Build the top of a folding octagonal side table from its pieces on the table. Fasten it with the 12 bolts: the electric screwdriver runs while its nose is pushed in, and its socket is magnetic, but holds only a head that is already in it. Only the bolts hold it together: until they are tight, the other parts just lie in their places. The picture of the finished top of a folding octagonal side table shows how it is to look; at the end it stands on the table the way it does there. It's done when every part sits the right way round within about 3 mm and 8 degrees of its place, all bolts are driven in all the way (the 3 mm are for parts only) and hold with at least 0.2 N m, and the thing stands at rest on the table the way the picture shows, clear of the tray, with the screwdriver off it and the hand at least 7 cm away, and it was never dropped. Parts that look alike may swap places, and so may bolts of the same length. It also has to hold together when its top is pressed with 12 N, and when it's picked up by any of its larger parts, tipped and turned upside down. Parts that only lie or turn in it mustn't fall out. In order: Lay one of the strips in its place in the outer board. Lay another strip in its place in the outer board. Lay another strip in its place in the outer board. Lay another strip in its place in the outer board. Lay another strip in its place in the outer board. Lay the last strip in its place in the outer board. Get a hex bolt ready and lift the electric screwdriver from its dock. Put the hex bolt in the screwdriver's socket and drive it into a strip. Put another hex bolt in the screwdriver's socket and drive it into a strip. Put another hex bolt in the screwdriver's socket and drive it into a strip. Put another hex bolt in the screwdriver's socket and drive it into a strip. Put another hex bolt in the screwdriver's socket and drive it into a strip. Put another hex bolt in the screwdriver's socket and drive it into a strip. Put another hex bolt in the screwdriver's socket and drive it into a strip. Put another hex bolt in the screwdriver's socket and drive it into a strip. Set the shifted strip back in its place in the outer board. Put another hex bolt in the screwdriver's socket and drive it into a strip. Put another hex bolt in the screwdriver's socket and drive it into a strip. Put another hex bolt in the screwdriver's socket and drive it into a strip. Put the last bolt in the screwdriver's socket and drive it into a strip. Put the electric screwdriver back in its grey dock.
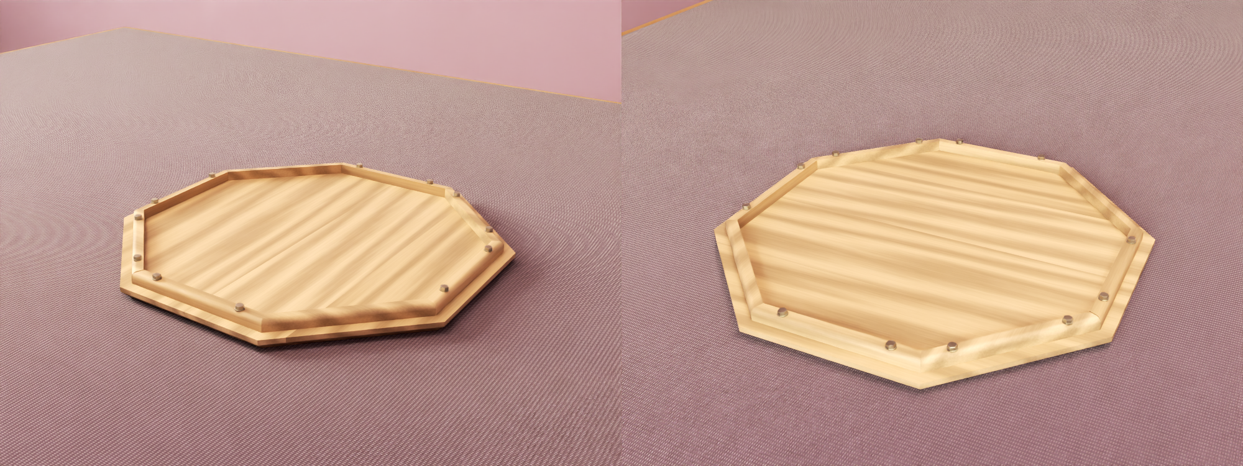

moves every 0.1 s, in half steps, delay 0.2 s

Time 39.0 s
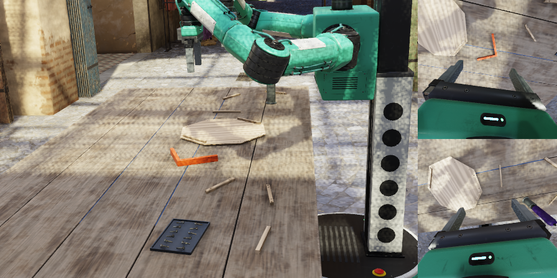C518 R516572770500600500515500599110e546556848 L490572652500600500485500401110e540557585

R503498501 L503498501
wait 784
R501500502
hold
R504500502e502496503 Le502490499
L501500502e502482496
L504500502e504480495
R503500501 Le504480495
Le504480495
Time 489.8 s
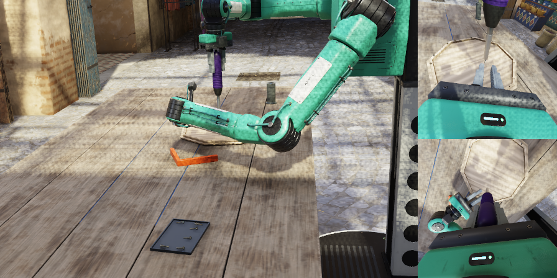C518 R506585705500600499581500559033e543538790 L503626694552547572580503440016e548607597

R448504534488500500500 L483498393480512532500
R434506541486500500500 L486500394485514528500
R427510545484500501500 L489502396488514526500
R425514546485500502500 L491502395490514522494e511468430
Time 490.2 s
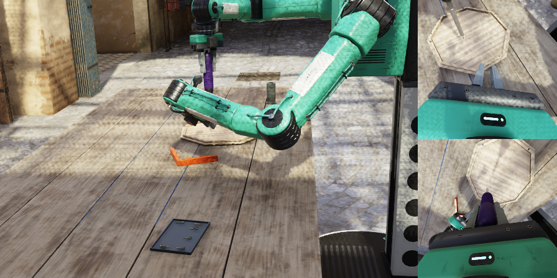C518 R494587712501600490581505559033e546541794 L499626671542570558574511433016e548600580

R432516542485500502500 L496502394492516521500
R444518535487500501500 L497500396494516520500
R456518527489500502500 L498500398493516519500
R469522519494500501500 L496502399493516519500
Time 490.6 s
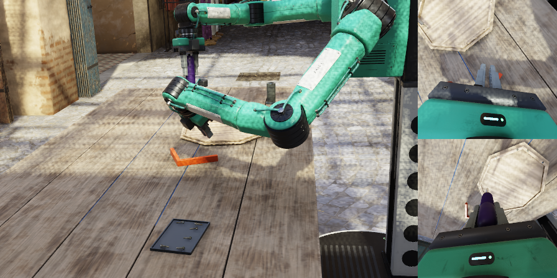C518 R479591721500598479580512558033e547546795 L497627648535580549563519425010e552593565

R483520511 L492504397493518519500
R493514504498500501500 L492506392493518519500
R500504500 L492504392492518517500
R503498501 L492500397492518517500
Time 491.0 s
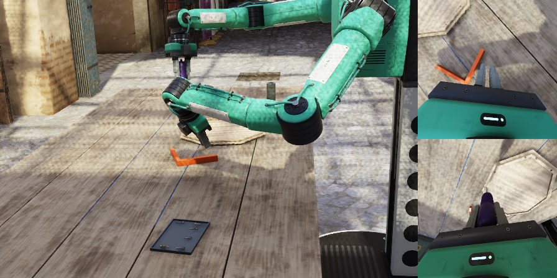C518 R474596723500597476580514558033e547549794 L495628625529587541550523416010e559586553

R503496501 L492498397492518517500
L493498398491518515500
L494500400491518515500
L496500399491520515500
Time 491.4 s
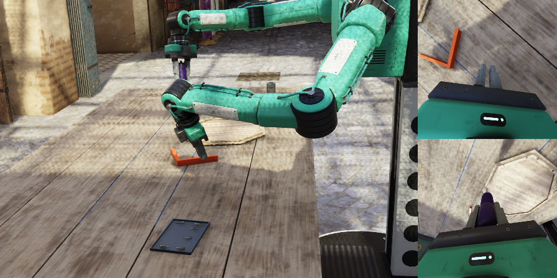C518 R474597723500597476580515558033e547549794 L494628605523591533537523410010e563581545

L493500398491520515500
L492500399489518516500
L493504398488518515500
L491506395490520514500
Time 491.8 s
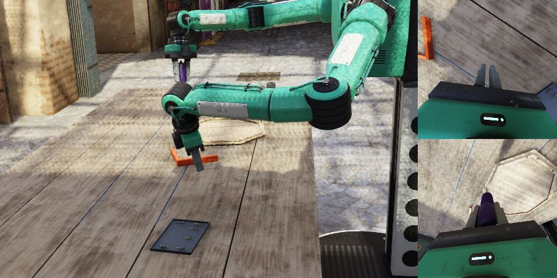C518 R474597723500597476580515558033e547549794 L492629580516596523519519404010e571572536

L492506397490520514500
L496508399487520513500
L494510400487520513500
L490510400489520512500e506482491
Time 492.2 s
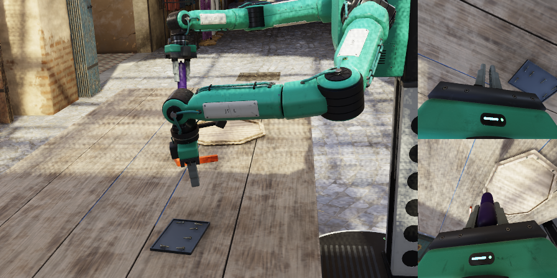C518 R474597723500597476580515558033e547549794 L490631557509599513502512401010e576566531

L491512402487518510500
L494514414487516510500
L497520434491514508500
L499526453493510504500
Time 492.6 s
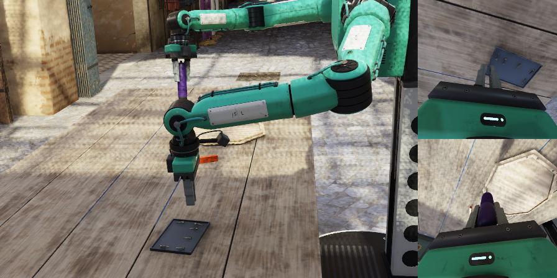C518 R474597723500597476580515558033e547549794 L488635536502600504488504401010e579563529

L501524476495504503500
L502518492
L503508501
hold
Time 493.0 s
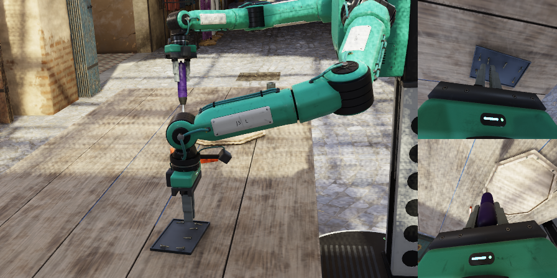C518 R474597723500597476580514558033e547549794 L487640529500600500483500401010e579564530

hold
hold
hold
hold
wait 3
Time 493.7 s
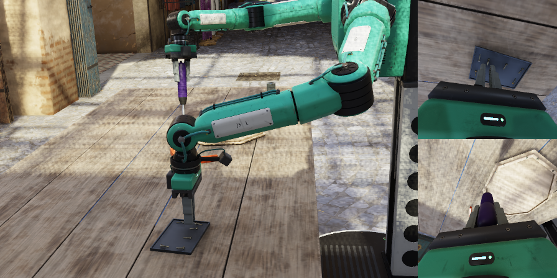C518 R474597723500597476580515558033e547549794 L487641529500600500483500401010e579564530

hold
hold
hold
hold
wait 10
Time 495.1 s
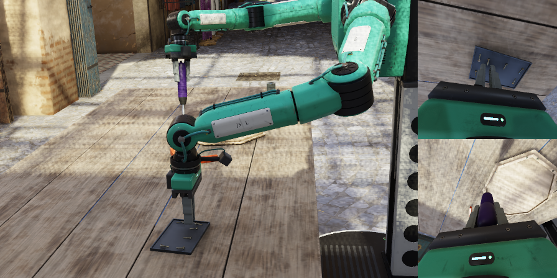C518 R474597723500597476580515558033e547549794 L487641529500600500483500401010e579564530

hold
hold
hold
hold
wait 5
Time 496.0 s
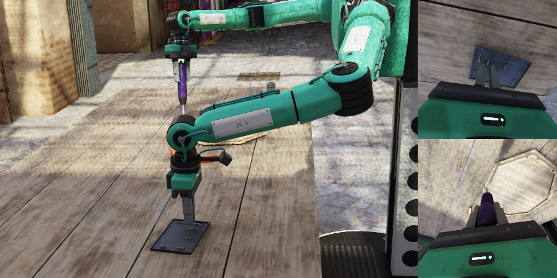C518 R474597723500597476580515558033e547549794 L487641529500600500483500401010e579564530

hold
hold
hold
hold
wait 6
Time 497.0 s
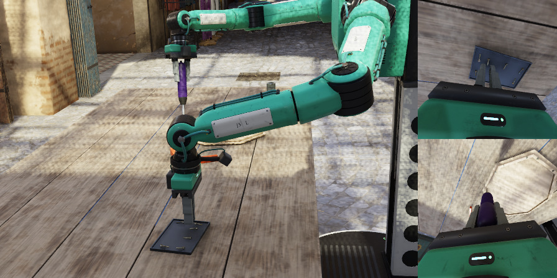C518 R474597723500597476580515558033e547549794 L487641529500600500483500401010e579564530

hold
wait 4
R502498496 L503500501500502500500
R504500491 L503506501
R504502491 L504510502
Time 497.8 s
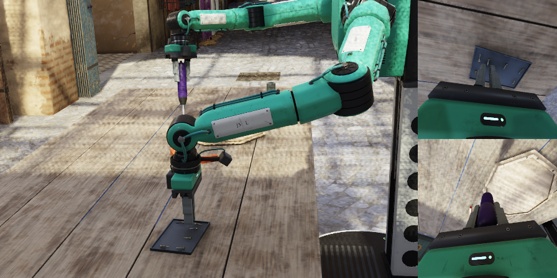C518 R474597723500597476580515558033e547549794 L487641529500600500483500401010e579564530

R502504496 L506510501
R502504499 L506508501
R501502502 L504506502
L501506502
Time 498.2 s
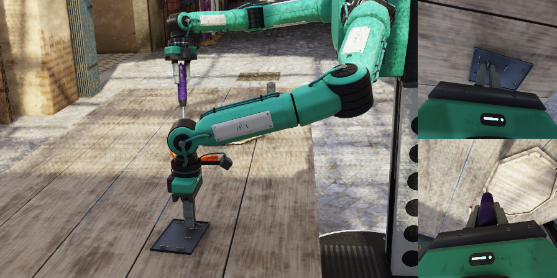C518 R474598721500597476580514558033e546549793 L488643529500600500483500402010e579565530

R503498505 L503504501
R503498505 L503502501
R503498505 L503500501
R503496505
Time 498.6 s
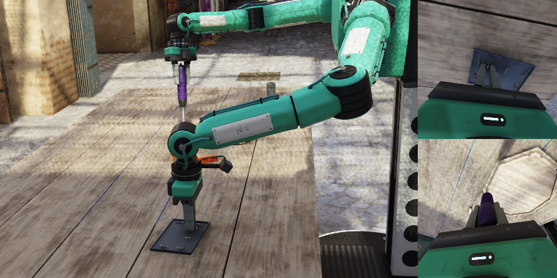C518 R474599722500597476580515558033e547550793 L488645529500600500483500402010e578566531

R502496503 L503500501
R502496496504500500500
R502494487510502501500
R502494480514500500500
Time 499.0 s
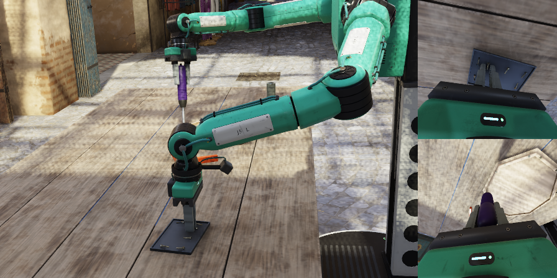C518 R474599722500597476580514558033e547550794 L488646529500600500483500402010e578567531

R501494478516500499500
R501496483514500500500
hold
hold
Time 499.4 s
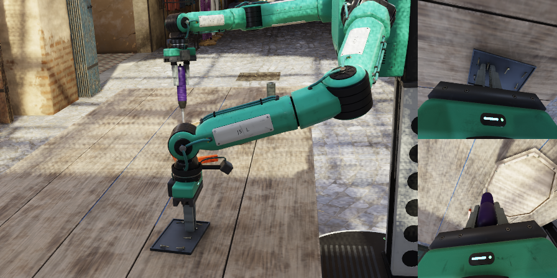C518 R473599717500599487581508559033e543547787 L488646529500600500483500402010e578566531

hold
hold
hold
hold
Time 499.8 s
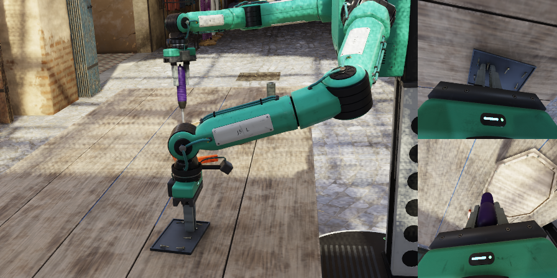C518 R473599717500599487581508559033e543547787 L488646529500600500483500402010e578567531

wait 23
R503496501 L502498503500500500490
R502496492509500499500
R501496478516500499500
R503500475517500501500
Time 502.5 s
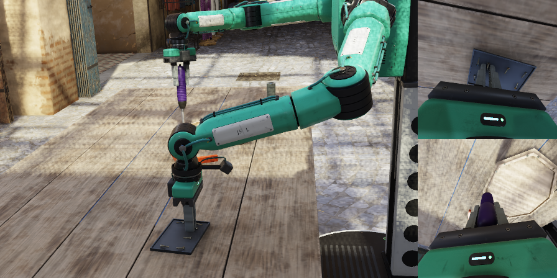C518 R473599716500599489581506559033e542546785 L488646529500600500483500402002e578567531

R503502479514500500500 L502496499
R503504489 L502490499
R502504496503500501500 L504480502
R503508501 L507468519502496499500
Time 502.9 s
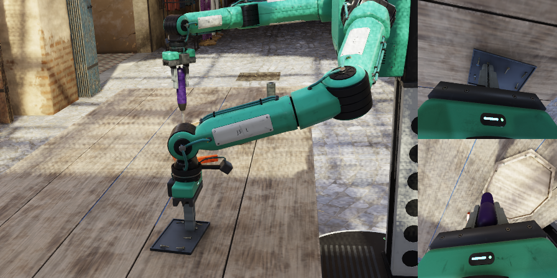C518 R473600711500600499581500559033e539545779 L488645529500600500483500402002e578567531

R503512501 L508460540505492497500
L508464566507488493500
L512472587509484492500
L513482600511482491500
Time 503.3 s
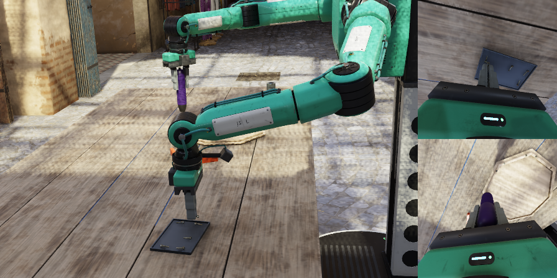C518 R473600711500600500581500559033e539545778 L489639535502600502487503401002e579564530

L515488604513482490500
L515492604513482490500
R504506502 L516494605511482488500e480522517
L514498606509482488500
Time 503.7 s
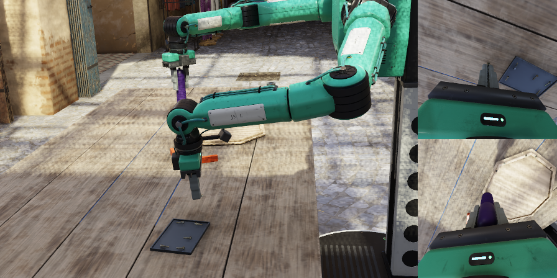C518 R473601711500600500581500559033e538545778 L492636559508599512502512401002e577568532

R503508505 L513498608509482488500
L511498609511482488500
L509496605511482488500
R501506502 L512494603509482488500
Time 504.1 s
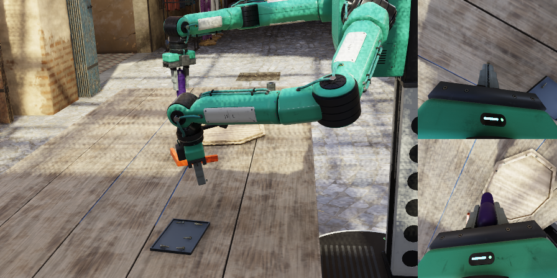C518 R473601711500600500581500559033e539545778 L494636579515597519515517403002e573572535

R500508500 L515492599508482486500
R502506499 L516492601508482486500
L515492604508482486500
R503506501 L514492606508482486500
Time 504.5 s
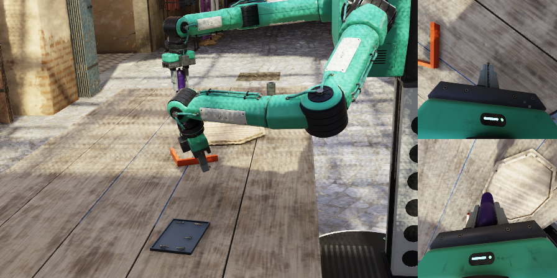C518 R473601711501600500581500559033e538545778 L496635601521594528531521407002e568579542

L513494605508484486500e469530545
L514496606509484485500
R503508501 L515498608508482483500
L515500608507482484500
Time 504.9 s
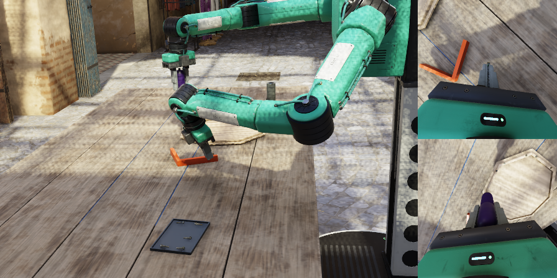C518 R473601711500600500581500559033e538545777 L499634627527588538546522414002e560588553

L515498608507484484500
R502508503 L515496608507484484500
L516494605506484482500
L516494601506484482500
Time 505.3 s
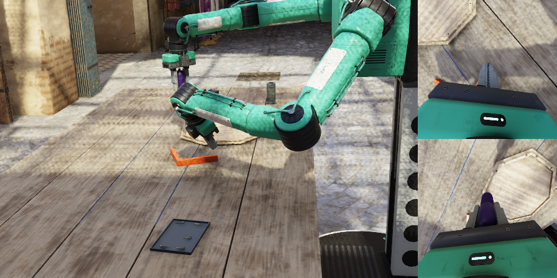C518 R473601711500600500581500559033e538545777 L502634650533583546559519422002e555596565

R503506501 L514494598506486482500
L513494600506486482500
L512496603506486482500
R503508501 L512500606504486483500
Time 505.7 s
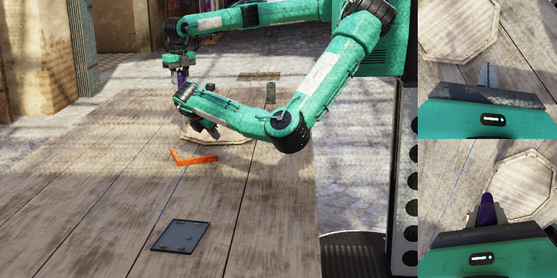C518 R473601711500600500581500559033e538545778 L504633672539576553570513430002e551602580

L512506606503486482500
L512512599504486483500
L512516587505488485500e492516564
L511522566504492488500
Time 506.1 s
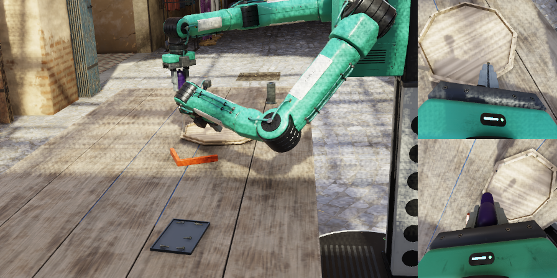C518 R473602711500600500581500559033e538545777 L507634695543569559578505438002e548607596

R501506502 L507524545502494492500
L505522523500496496500
R503508501 L501518506
R503508501 L500514500
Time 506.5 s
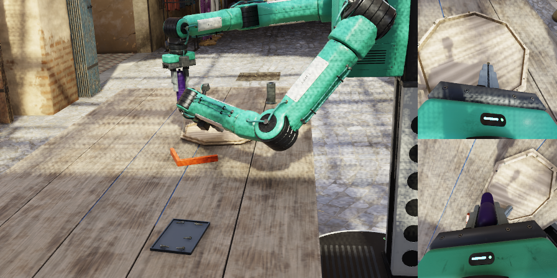C518 R473602711501600500581500559033e538545778 L508639705545565562581500441002e548609604

R503508501 L502510499
L502506499
L500506500
R501508502 L500506500
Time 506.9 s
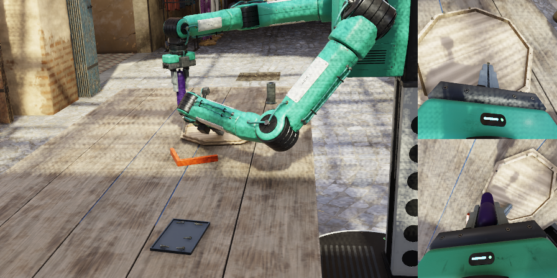C518 R473602711500600500581500559033e538546778 L508642705545565562581500442002e548610604

L502506499
hold
R503508501
hold
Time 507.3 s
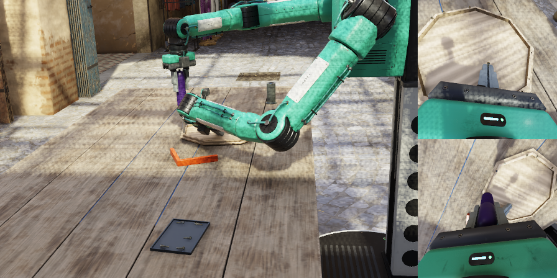C518 R473602711500600500581500559033e538546778 L508642705545564562581500441002e548610605

hold
R501508502
hold
hold
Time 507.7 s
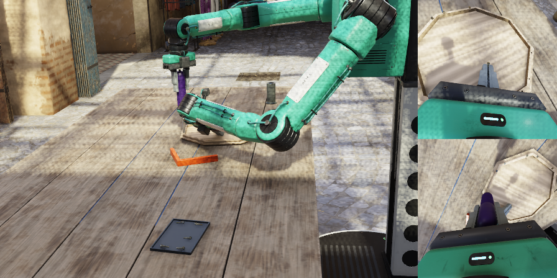C518 R473602711500600500580500559033e538546778 L508642705545564562581500441002e548610605

hold
hold
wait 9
R501500502
R501490502
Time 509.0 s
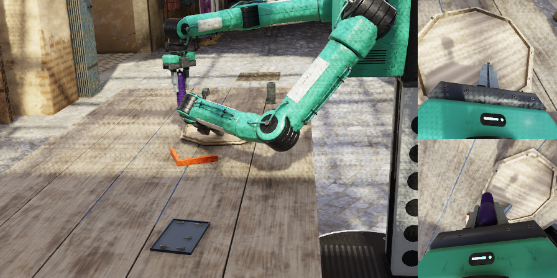C518 R473602711500600500581500559033e538546778 L508642705545564562581500441002e548610605

R501472502
R501450502
R507420503
R518410506
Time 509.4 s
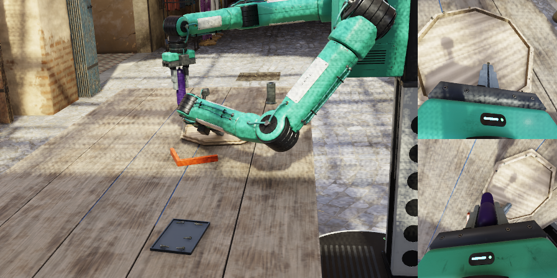C518 R473597711500600500581500559033e538543778 L508642705545564562581500441002e548610605

R537416515 L502498499
R560434521 L502490499502500499500
R583458512 L502476499510500494500
R595478493 L503464498518500487500
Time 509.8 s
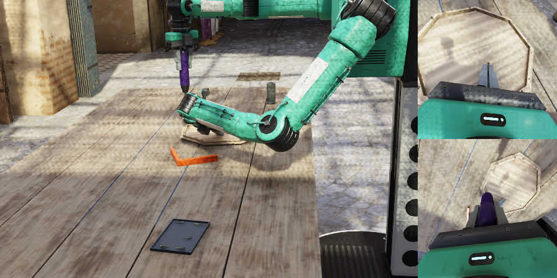C518 R479582714500600500581500559033e540536782 L508642705545564562581500442002e548610604

R589492473 L503460498527500479500
R575500461 L499460498535500473500
R557506460 L498466497540500473500
R544506468 L500472496536500475500
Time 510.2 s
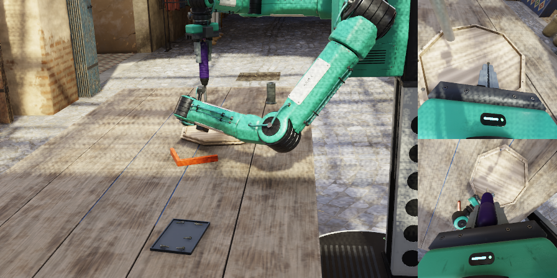C518 R499578710499600500581500559033e544535790 L508634705553544573581500441002e551612605

R531506481 L501476497528500480500
R518508491 L501482497521500485500
R510506496 L502486499514500489500
L502490499509500492500
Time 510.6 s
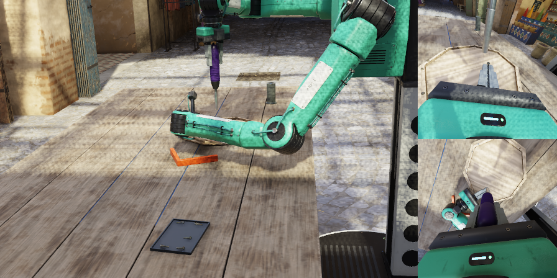C518 R505580706500600500581500559033e543536790 L507629704557518580581500442002e554615609

hold
hold
hold
hold
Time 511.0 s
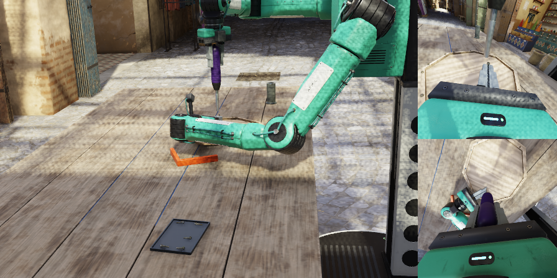C518 R505581705500600500581500559033e543537789 L507628704558513580581500442002e554615610

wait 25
R505500497
R507504493
R508506490
R507506493
R506506494e498500497
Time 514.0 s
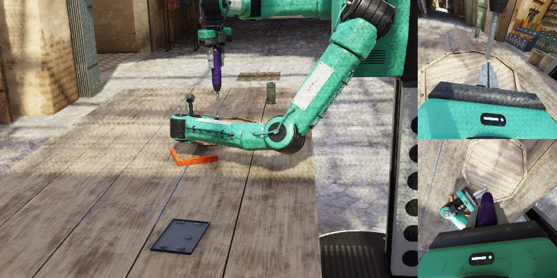C518 R506582704500600500581500559033e543537789 L507628704558513580581500442002e554615610

R503506498
R502506499
R503506501
R503510501 L503494501
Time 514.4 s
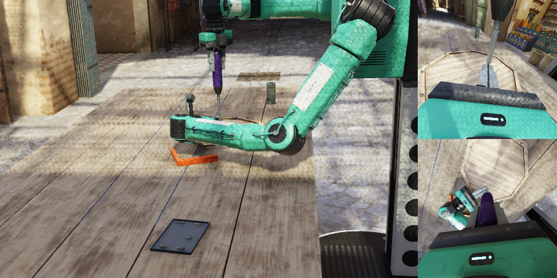C518 R506584704500600500581500559033e543538789 L507628704558513580581499442002e554616610

R503512501
R501510502
R503508501
R502502499
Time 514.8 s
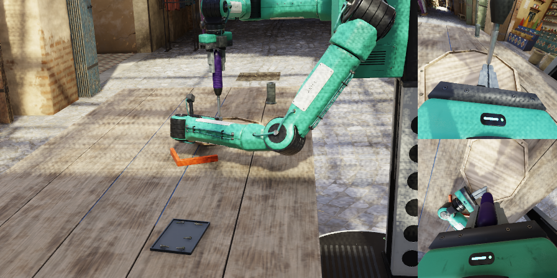C518 R506585704500600500581500559033e543538789 L507629704558514580581499442001e554616610

R503498498
R503496498
hold
hold
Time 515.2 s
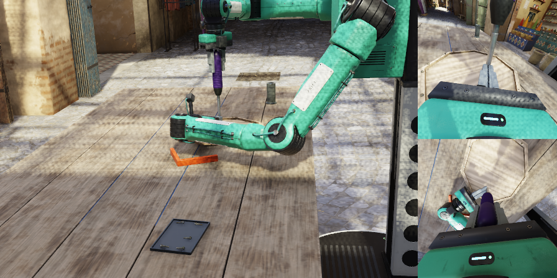C518 R506585704500600500581500559033e543538789 L507628704558513580581500442001e554616610

hold
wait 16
L502498499502500499515
hold
L503498501
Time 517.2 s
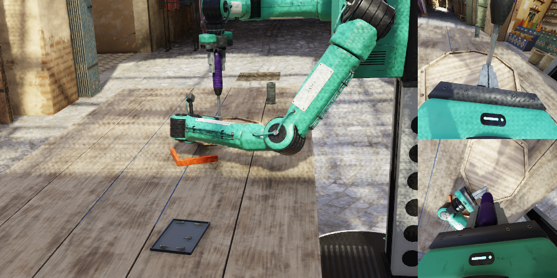C518 R507585704500600500581500559033e543538789 L507628704558513580581500442009e554616610

hold
L502498499498500501500
L500496493494500506500e493488493
L497494488487500510500
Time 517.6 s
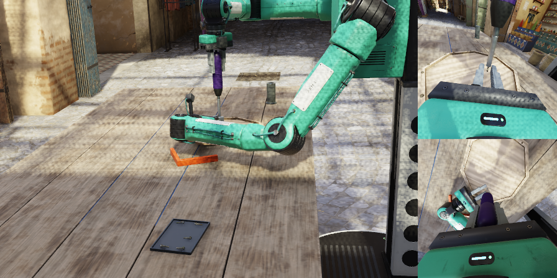C518 R507586704500600500581500559033e543538789 L507628704558513580581500441016e554616610

L491494482477500516500
R503496498 L487494471471500525500
R504496491499500503500 L481490446465502534500
R506500480500500507500 L478490422463504539500
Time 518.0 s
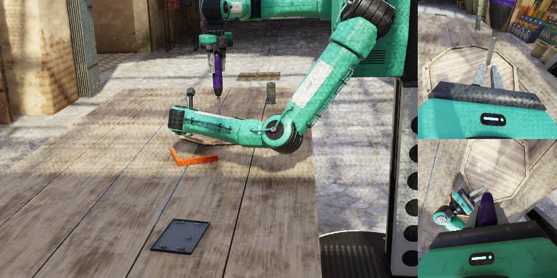C518 R507585704500600500581500559033e543538789 L505627700555532577581501442016e551612604

R512506462502500515500 L480494404468508539500
R515510448501500521500 L485498396476510534500
R514516439500500523500 L487500395483512529500
R512522440499500522500 L487500395486514527500
